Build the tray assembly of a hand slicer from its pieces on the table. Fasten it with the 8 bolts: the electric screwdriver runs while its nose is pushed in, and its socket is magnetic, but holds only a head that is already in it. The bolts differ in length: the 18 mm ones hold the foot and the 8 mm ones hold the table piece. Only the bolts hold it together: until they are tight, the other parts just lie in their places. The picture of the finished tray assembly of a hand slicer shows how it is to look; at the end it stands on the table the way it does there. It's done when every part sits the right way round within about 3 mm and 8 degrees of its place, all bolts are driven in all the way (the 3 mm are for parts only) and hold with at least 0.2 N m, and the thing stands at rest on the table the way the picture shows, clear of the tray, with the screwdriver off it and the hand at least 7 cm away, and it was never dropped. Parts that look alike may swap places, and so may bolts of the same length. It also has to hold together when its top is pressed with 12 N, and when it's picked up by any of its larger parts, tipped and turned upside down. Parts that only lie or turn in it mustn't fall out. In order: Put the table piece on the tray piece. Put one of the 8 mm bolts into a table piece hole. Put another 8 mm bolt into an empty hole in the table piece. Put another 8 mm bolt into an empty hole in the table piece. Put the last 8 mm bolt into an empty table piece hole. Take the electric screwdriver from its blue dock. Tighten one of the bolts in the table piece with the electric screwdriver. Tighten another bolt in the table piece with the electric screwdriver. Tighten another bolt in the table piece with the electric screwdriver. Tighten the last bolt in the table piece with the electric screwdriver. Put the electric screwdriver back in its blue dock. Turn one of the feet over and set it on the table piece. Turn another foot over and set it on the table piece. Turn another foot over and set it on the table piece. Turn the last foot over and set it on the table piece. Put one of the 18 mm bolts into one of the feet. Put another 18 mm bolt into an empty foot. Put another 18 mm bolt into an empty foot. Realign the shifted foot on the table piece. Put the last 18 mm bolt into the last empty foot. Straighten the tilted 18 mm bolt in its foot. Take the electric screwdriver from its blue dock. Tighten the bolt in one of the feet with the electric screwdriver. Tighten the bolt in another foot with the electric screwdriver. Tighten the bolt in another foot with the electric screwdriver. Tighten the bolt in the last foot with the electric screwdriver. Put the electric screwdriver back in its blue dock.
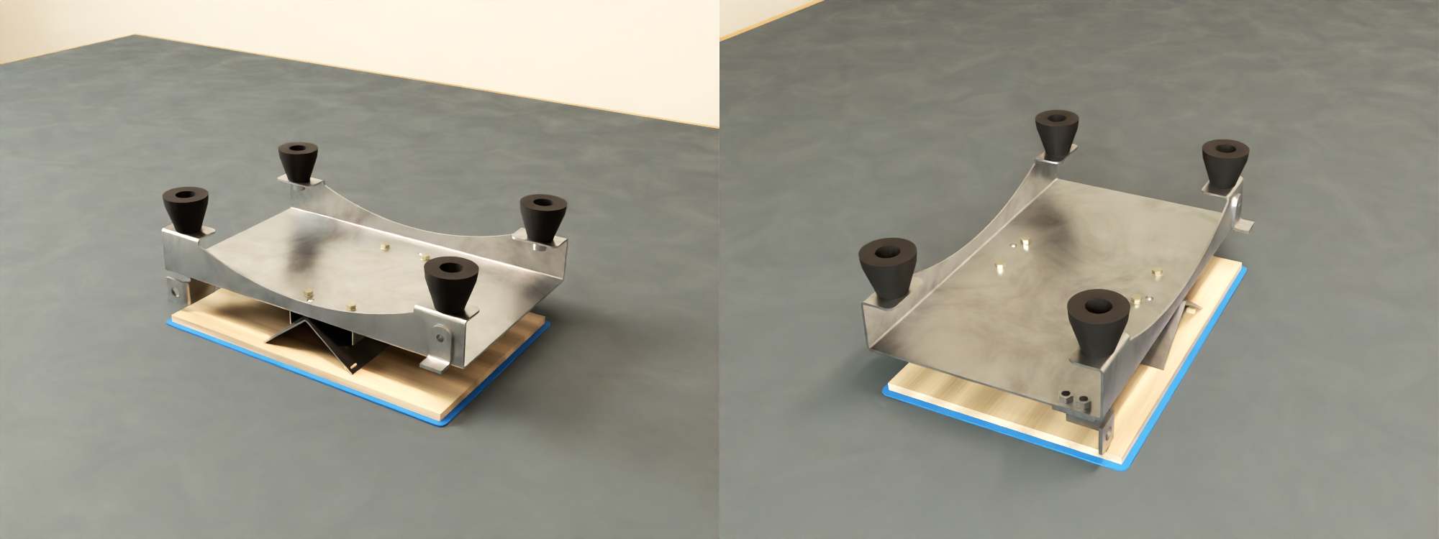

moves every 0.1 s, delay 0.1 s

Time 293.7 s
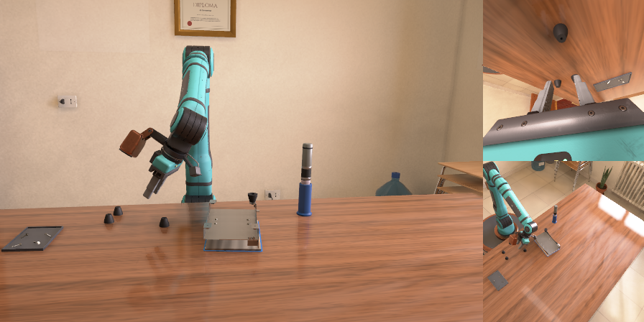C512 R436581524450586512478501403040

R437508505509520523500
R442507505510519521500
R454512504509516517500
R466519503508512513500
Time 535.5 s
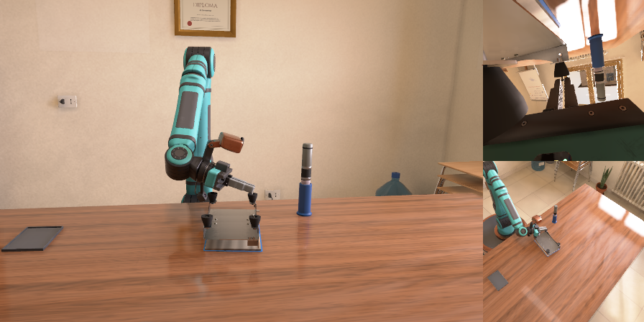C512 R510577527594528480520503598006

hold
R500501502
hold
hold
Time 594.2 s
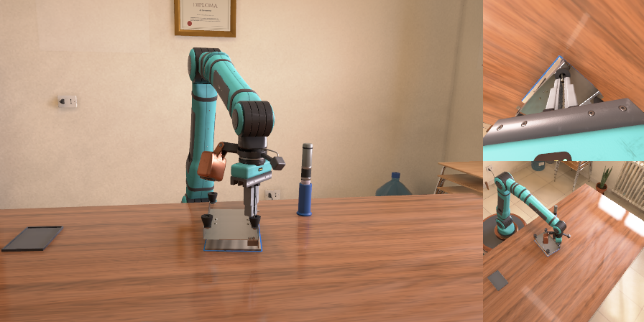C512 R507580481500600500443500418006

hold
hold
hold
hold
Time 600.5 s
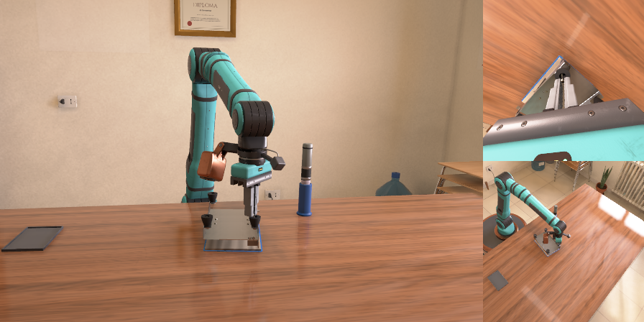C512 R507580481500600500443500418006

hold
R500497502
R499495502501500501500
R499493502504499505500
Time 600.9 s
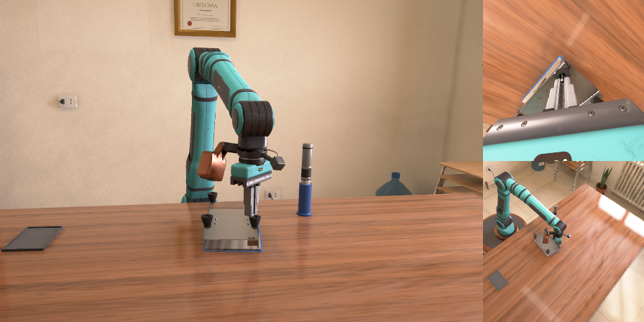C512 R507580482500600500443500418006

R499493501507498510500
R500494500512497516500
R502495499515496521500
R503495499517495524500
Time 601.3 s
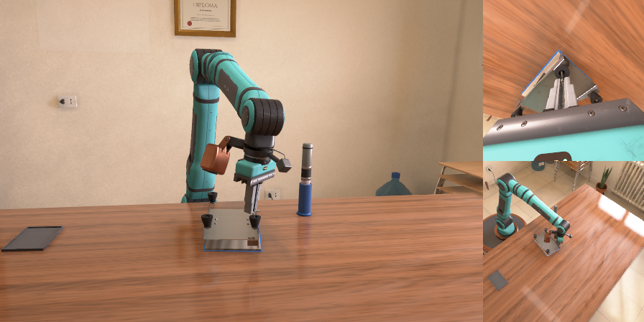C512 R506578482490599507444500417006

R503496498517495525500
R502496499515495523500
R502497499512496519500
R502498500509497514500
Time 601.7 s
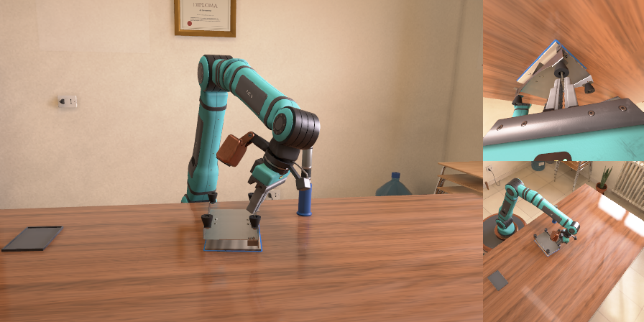C512 R507577480458587525450501414006

R501498500506498510500
R501499500504499507500
R500499501502499504500
R500500501
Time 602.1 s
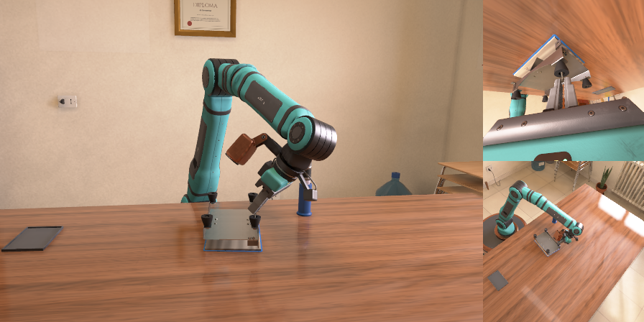C512 R508576480448580530451501413006

R500501501501500501500
hold
hold
hold
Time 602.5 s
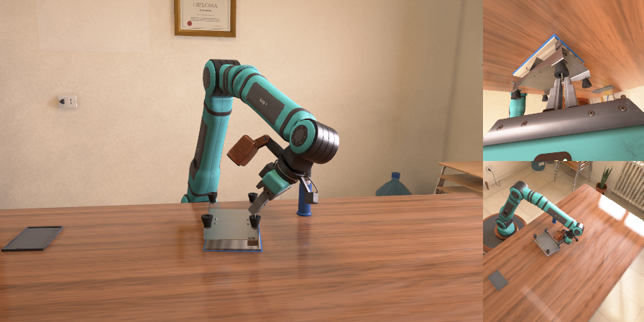C512 R508577480446578531452502413006

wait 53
R500499502
R499499502
R499500503
R499501502
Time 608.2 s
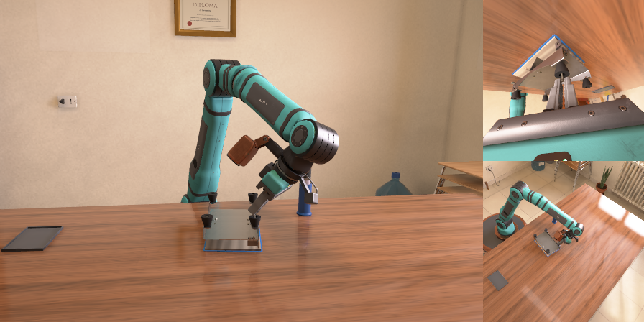C512 R508577480446579531452502413006

R500501502
hold
R500500501
R500500501
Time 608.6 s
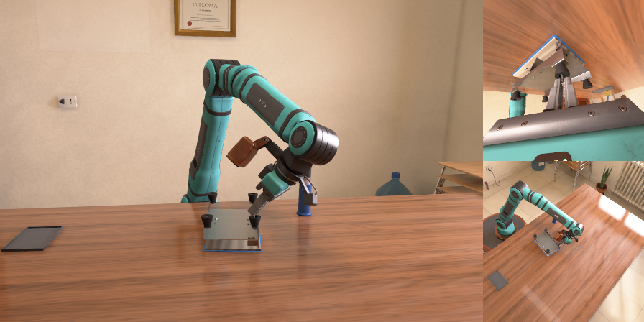C512 R508578480446579531452502413006

hold
R500500501
hold
hold
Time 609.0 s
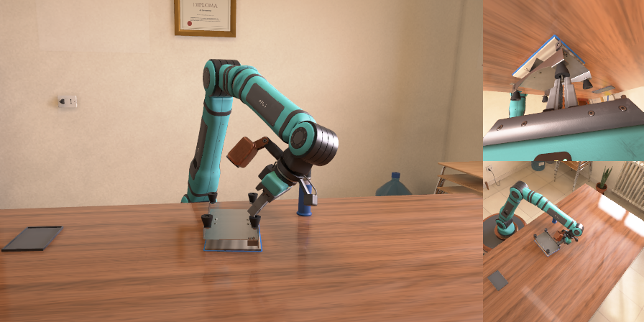C512 R508578480446578531452502413006

hold
hold
hold
hold
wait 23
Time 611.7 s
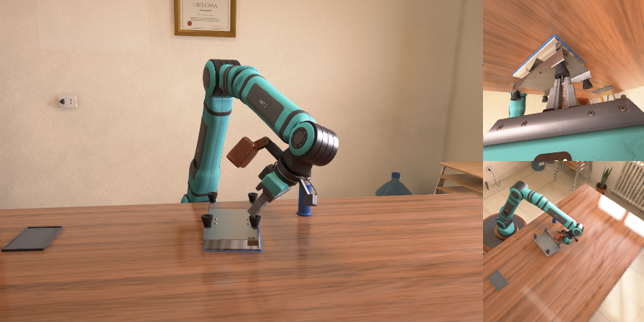C512 R508578480446578531452502413006

hold
hold
hold
hold
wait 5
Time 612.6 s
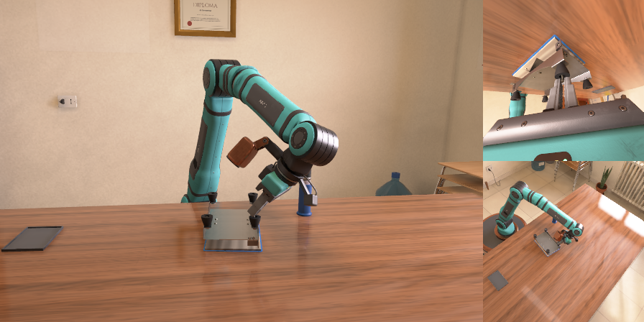C512 R508578480446578531452502413006

hold
hold
hold
hold
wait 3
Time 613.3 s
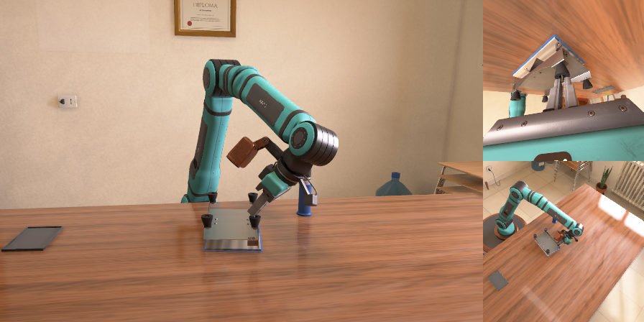C512 R508578480446578531452502413006

hold
hold
hold
hold
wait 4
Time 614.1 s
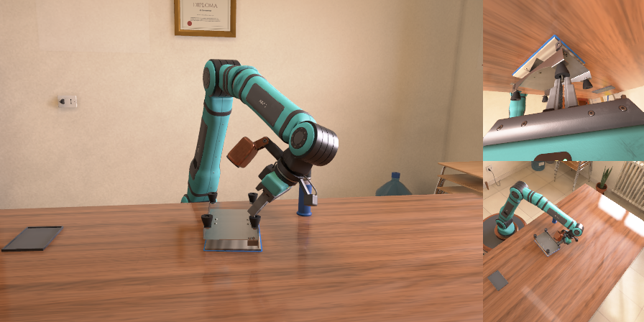C512 R508578480446578531452502413006

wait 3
R500499501
R500498501
R500497501
hold
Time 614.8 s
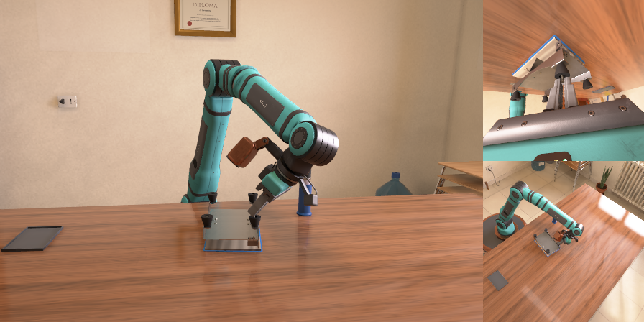C512 R508578480446578531452502413006

hold
R501499501
hold
R500500501
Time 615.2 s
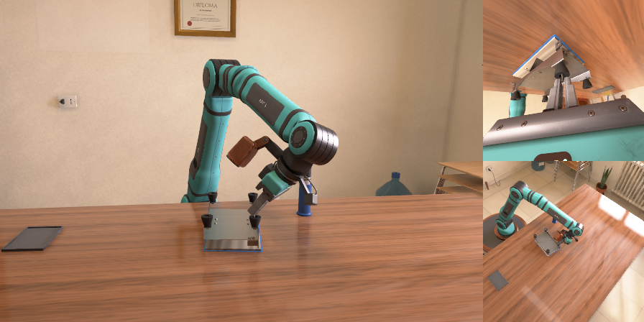C512 R508578480446579531452502413006

hold
hold
R500499501
hold
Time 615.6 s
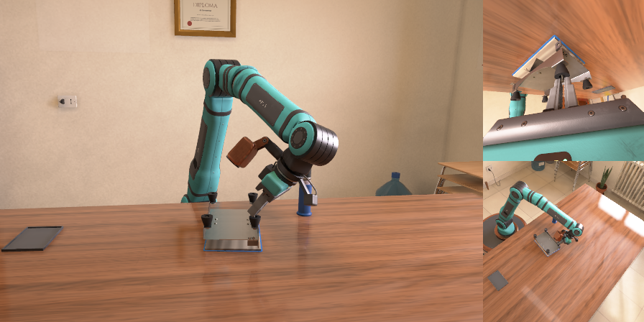C512 R508578480446579531452502413006

hold
hold
hold
hold
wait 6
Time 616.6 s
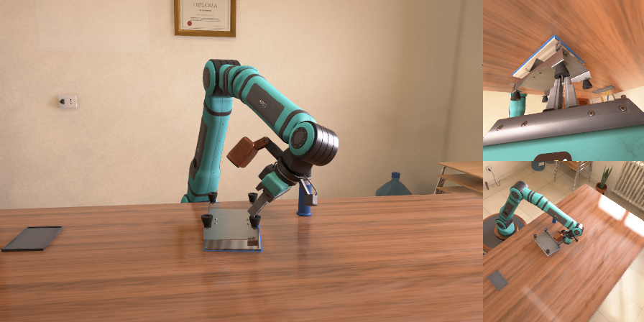C512 R508578480446578531452502413006

hold
hold
hold
hold
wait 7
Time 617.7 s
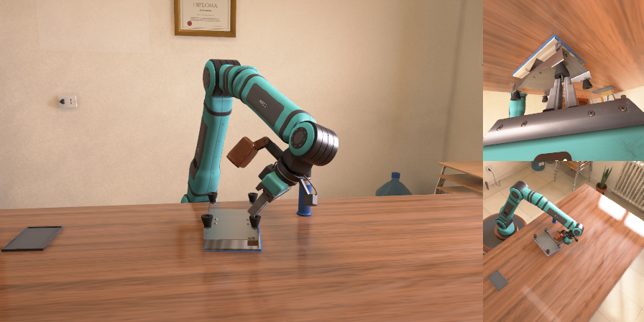C512 R508578480446578531452502413006

hold
hold
hold
hold
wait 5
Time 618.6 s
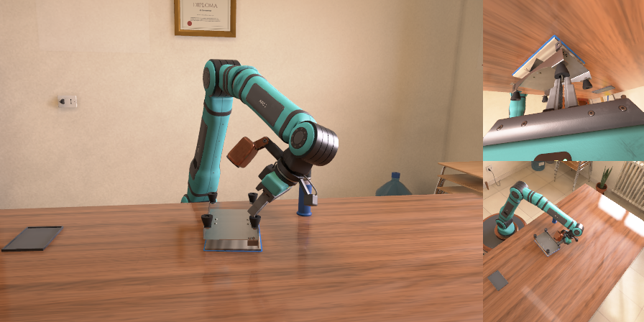C512 R508578480446578531452502413006

hold
hold
hold
hold
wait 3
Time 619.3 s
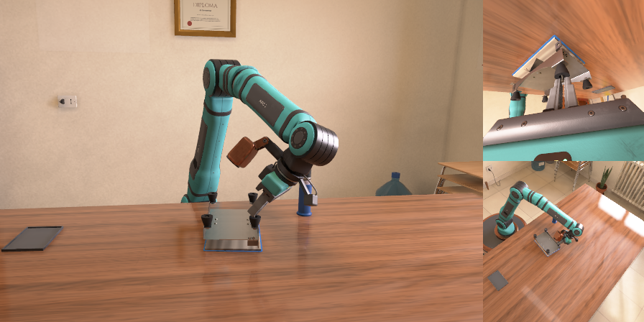C512 R508578480446578531452502413006

hold
hold
hold
hold
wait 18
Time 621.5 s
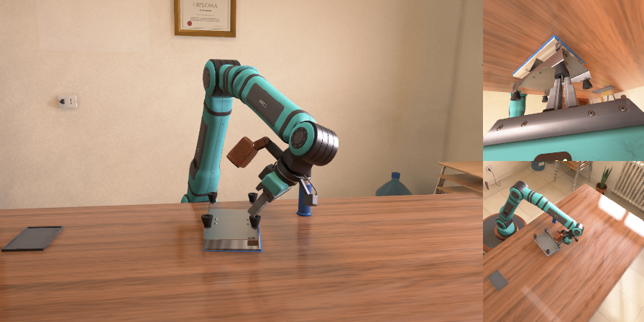C512 R508578480446578531452502413006

hold
hold
R500498501
hold
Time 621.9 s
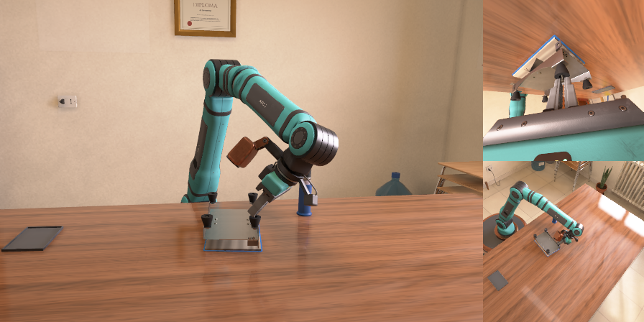C512 R508578480446578531452502413006

hold
R501498501
hold
hold
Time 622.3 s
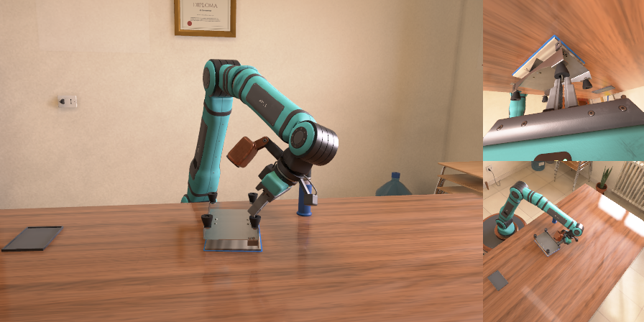C512 R508578480446579531452502413006

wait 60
R500499500
hold
R501500501
R500499501
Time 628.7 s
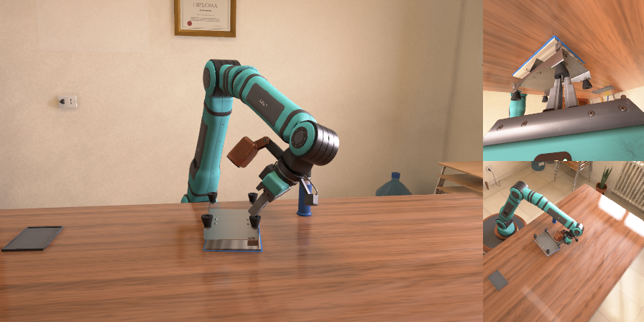C512 R508578480446579531452502413006

R500499501
hold
hold
hold
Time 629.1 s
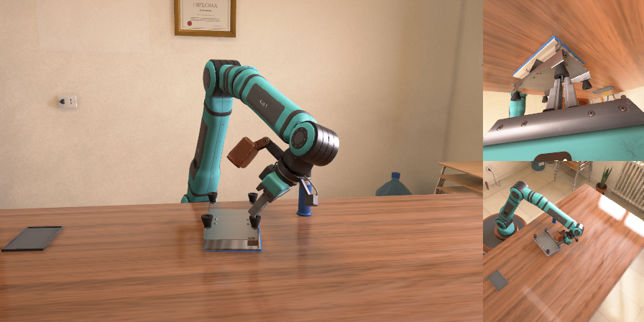C512 R508578480446579531452502413006

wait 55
R500499502
hold
hold
R500499502
hold
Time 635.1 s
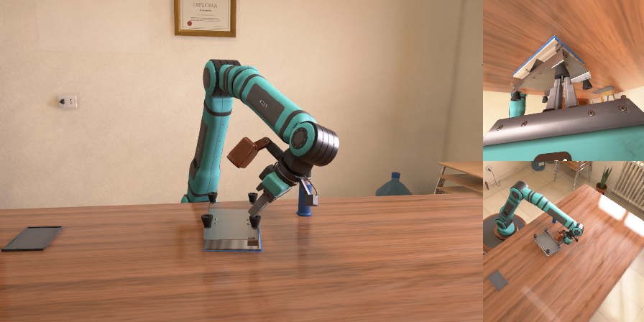C512 R508578480446579531452502413006

R500500501
R500500501
hold
hold
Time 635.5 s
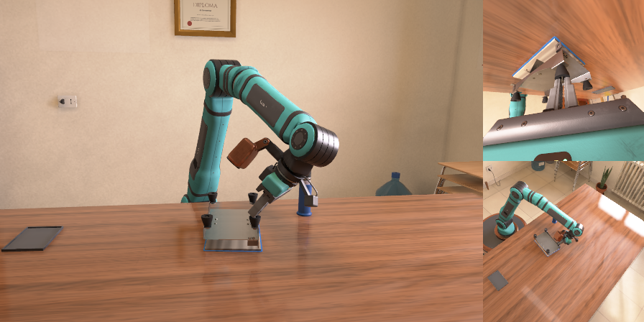C512 R508579480446579531452502413006

R500499501
hold
hold
hold
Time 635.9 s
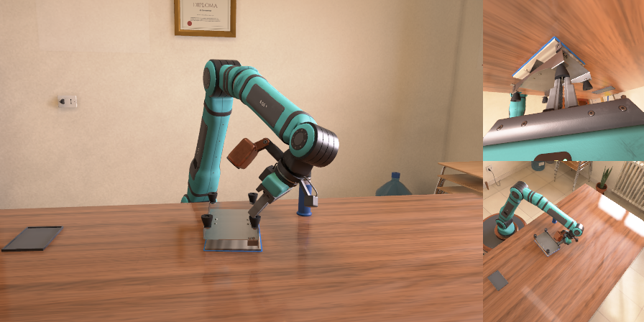C512 R508579480446579531452502413006

hold
hold
hold
hold
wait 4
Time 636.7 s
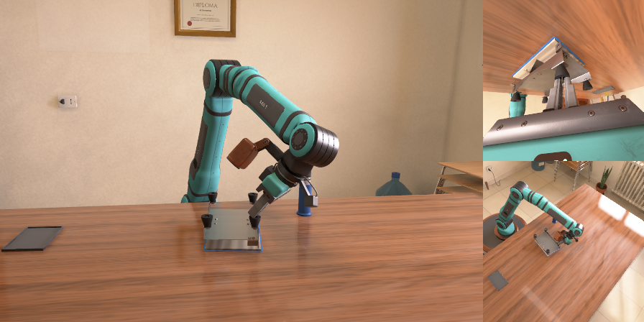C512 R508579480446578531452502413006

hold
hold
hold
hold
hold
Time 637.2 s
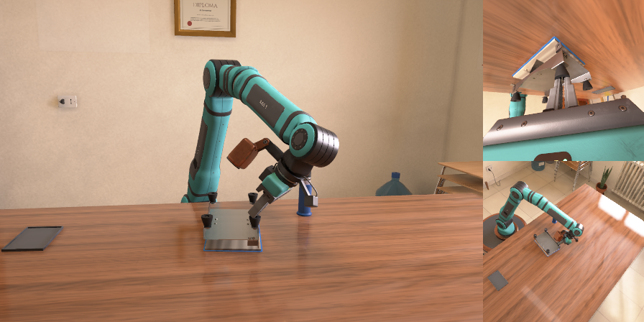C512 R508579480446579531452502413006

hold
hold
hold
hold
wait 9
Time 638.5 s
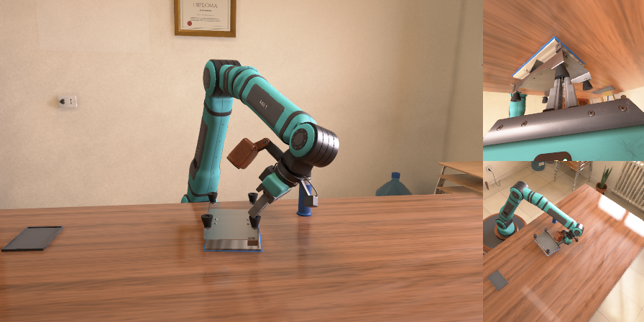C512 R508579480446579531452502413006

hold
hold
hold
hold
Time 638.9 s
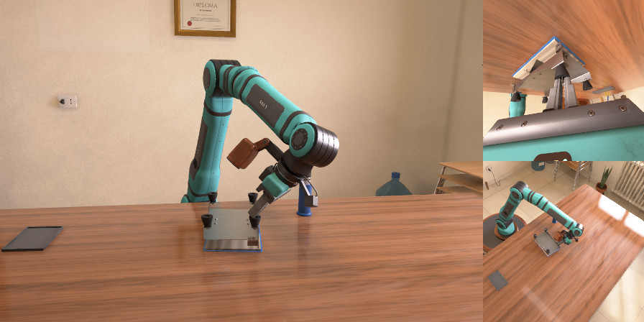C512 R508579480446578531452502413006

hold
hold
hold
hold
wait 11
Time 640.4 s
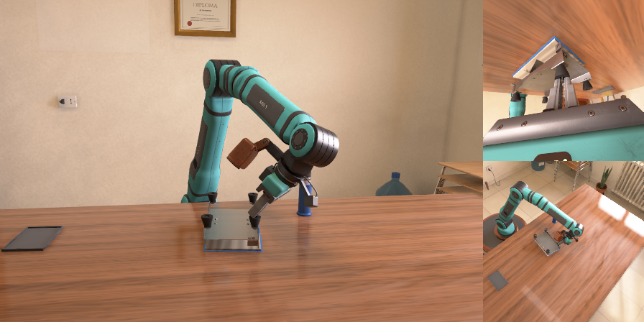C512 R508579480446579531452502413006

hold
hold
hold
hold
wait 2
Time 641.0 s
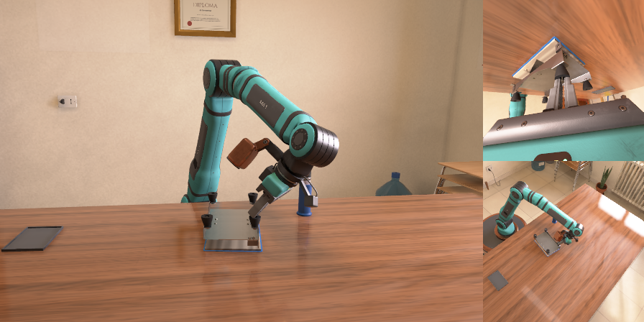C512 R508579480446579531452502413006

hold
hold
R500498502
hold
hold
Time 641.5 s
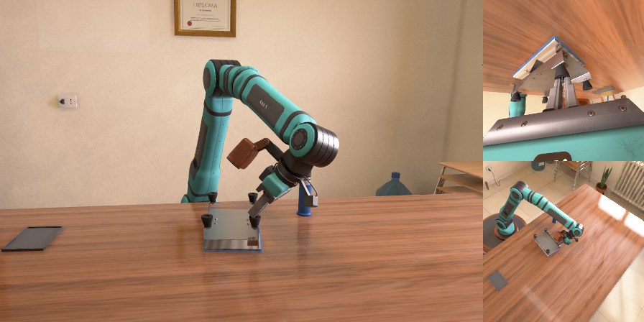C512 R508579480446578531452502413006

R500498501
hold
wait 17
R500498501500500500515
R500499501500500500505
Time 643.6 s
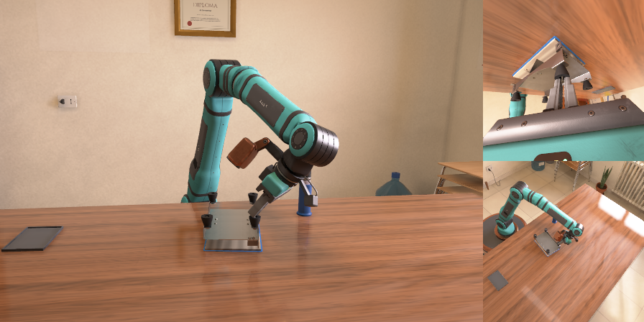C512 R508579480446579531452502413006

hold
R500499501
hold
hold
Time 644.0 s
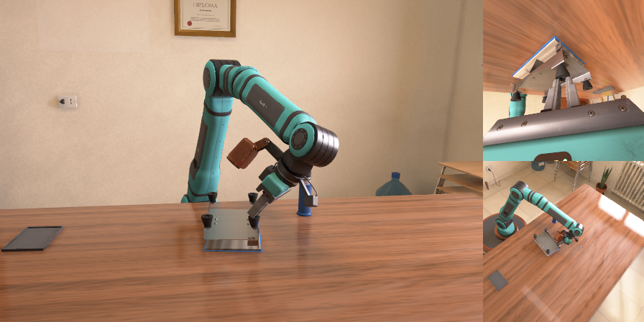C512 R508579480446578531452502413011

hold
hold
hold
hold
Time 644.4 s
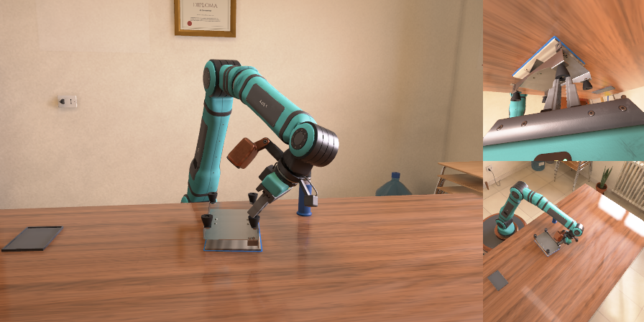C512 R508579480446578531452502413011

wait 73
R500495502
R500490502
R501480503499498499500
R504471505499496499500
R510467513498489497500
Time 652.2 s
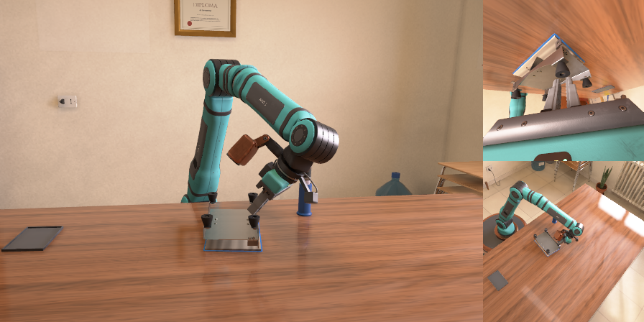C512 R508576480447579531452502412011

R517467522497482494500
R522470534496473491500
R524473543496468489537
R526475547497465487500
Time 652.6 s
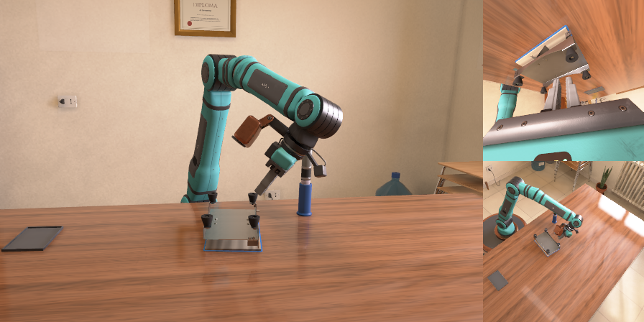C512 R512566485447582521465502406011

R528476548499464486500
R531476546500464486500
R533476545501464486500
R533475545503464486500
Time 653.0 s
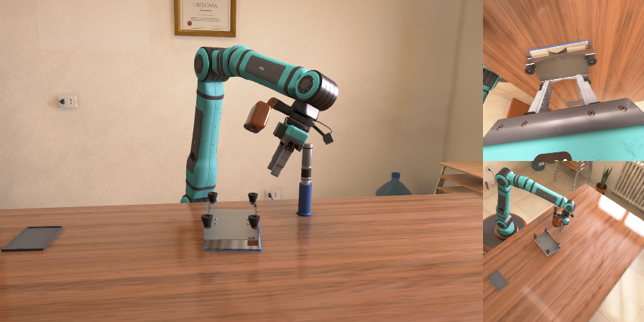C512 R521558501456590498508502400048

R532474546505464487500
R531475547506464487500
R531475547507464488500
R531476548509464489500
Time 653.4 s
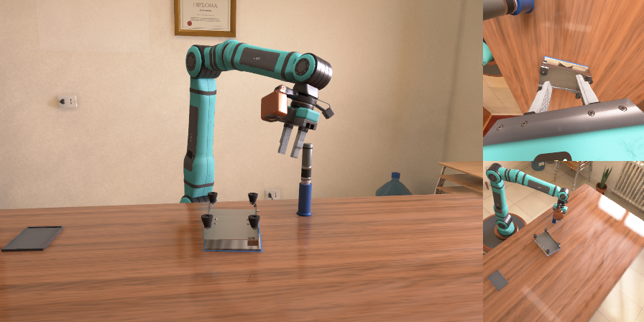C512 R533548519476596486555502416048

R532476550510464490500
R531477548511466491500
R527479545510468492500
R521491536509474494500
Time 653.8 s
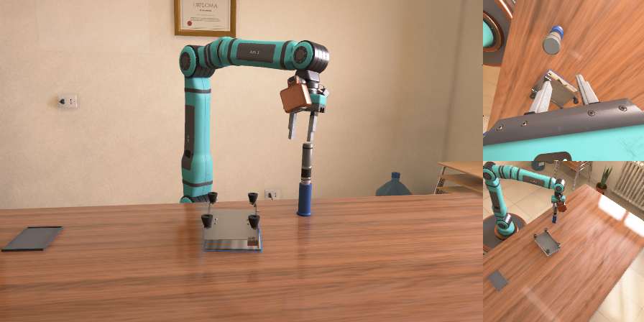C512 R544540536493599491585501448048

R515504528507481496500
R509513517505489498500
R504515509
R500509504
